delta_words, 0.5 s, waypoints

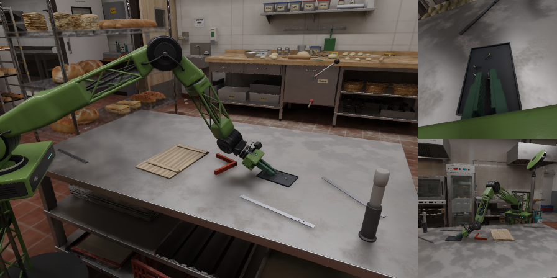R 264 590 1032, 77 49 -42, -48 0 -88, 11. Base. Camera 601, -1 38 93, 100 3 0

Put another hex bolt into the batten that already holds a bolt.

R down 2 tipaway 0 close 6 B500500500
